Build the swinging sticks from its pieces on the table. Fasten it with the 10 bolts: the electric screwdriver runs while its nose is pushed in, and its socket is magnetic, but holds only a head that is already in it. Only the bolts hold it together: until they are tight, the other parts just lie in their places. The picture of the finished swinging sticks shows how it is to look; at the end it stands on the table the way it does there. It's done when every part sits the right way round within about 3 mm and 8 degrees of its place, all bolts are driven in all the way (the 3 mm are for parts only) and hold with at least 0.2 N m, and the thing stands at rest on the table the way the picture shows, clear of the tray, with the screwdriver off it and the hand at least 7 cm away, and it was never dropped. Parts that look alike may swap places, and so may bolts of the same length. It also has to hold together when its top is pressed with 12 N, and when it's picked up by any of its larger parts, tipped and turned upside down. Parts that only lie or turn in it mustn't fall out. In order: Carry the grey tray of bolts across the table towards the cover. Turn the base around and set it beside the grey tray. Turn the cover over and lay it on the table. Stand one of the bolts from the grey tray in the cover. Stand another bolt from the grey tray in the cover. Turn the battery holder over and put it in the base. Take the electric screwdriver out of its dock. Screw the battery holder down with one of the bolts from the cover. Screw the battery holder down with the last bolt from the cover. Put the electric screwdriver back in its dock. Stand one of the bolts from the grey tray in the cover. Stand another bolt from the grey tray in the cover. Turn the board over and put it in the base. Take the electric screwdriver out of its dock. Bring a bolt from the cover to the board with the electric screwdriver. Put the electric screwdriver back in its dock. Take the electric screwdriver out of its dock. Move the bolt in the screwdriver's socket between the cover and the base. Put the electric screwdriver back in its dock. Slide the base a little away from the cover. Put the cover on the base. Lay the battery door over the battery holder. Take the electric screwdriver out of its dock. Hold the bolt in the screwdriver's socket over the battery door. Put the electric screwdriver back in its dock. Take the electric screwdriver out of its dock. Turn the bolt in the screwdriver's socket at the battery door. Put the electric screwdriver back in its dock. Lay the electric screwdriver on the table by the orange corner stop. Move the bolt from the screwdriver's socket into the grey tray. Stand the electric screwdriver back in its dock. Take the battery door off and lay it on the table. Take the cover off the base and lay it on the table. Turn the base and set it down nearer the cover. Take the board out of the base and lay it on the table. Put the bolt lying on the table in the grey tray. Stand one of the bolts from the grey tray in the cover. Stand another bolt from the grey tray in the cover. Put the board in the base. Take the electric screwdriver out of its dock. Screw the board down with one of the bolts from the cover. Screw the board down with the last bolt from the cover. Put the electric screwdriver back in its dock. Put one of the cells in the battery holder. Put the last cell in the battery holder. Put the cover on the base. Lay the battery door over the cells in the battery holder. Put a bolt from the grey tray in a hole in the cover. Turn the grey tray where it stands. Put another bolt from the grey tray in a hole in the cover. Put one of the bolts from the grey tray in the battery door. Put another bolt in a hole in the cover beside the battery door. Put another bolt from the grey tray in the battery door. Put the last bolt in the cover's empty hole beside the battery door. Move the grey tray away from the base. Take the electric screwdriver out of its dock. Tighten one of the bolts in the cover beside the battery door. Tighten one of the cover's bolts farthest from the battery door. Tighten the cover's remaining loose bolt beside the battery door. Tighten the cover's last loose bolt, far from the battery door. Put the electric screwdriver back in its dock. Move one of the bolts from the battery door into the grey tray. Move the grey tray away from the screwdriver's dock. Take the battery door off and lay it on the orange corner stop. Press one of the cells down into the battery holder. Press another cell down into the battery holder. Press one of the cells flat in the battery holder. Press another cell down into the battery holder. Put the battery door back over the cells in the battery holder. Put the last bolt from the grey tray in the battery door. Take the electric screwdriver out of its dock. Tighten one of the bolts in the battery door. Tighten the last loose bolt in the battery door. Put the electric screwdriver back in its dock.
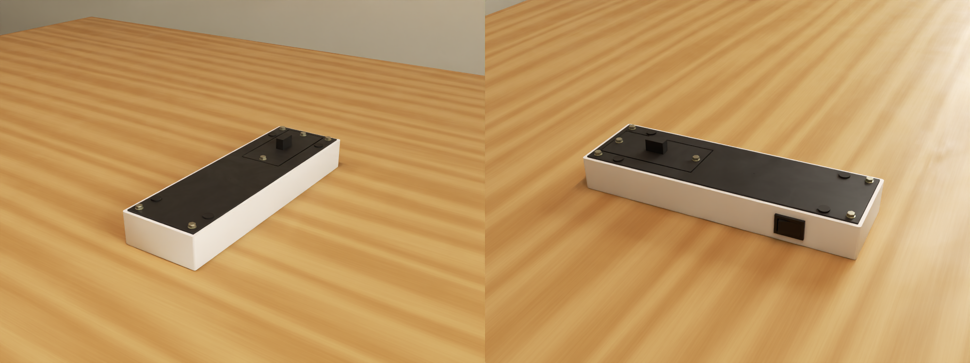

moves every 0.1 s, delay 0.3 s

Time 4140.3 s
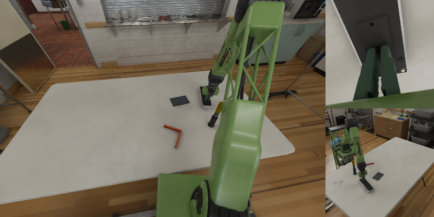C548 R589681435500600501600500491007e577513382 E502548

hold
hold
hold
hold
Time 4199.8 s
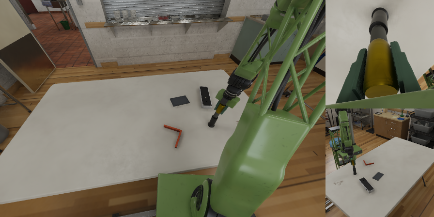C548 R587649379487599497568506427034e577480336 E502548

hold
R501496498
R502486499
R502473499
R500460499
R500453499
R500453499
R501459499
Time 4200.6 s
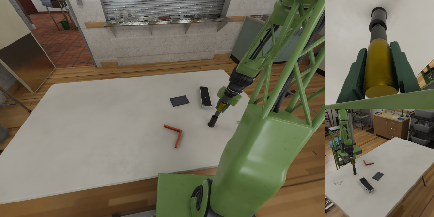C548 R587643379488599496568505427034e575477330 E502548

R501470500
R501481501
R500491501
hold
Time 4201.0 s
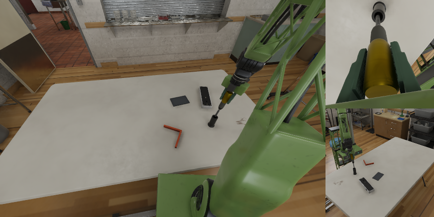C548 R587624378488599496568505427034e568470312 E502548

R500499500
hold
hold
hold
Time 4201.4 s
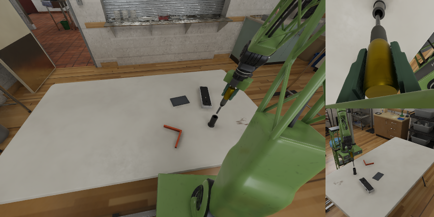C548 R587618379488599496568505427034e567468308 E502548

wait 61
R500499502500499500500
R500501507501493500500
R500503514502486499500
R501505521502480499500
R501505525502476499500
